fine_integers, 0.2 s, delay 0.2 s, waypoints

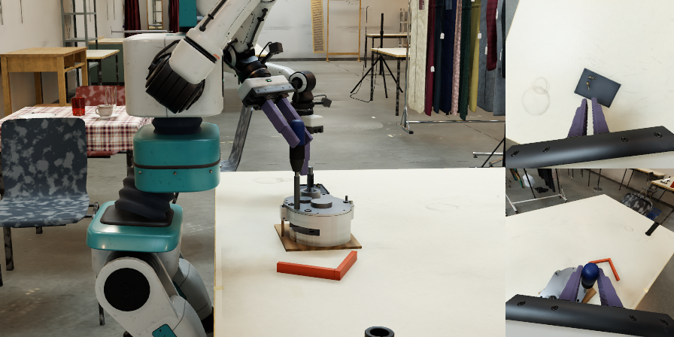R 312 -109 241, 50 -51 -70, -71 -70 0, 34. L 373 396 60, 0 0 -100, 59 -81 -1, 11. Base. Camera 140 -1693 519, 4 98 -21, 100 -4 -1
31237,-10875,24070,24427,-10184,10232,3419,37262,39610,5969,-29821,-9724,50,1062,0,0,0

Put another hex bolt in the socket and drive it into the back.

31237,-10875,24270,24460,-10304,10173,2422,37298,39528,5857,-29821,-9724,56,1159,-22,0,0
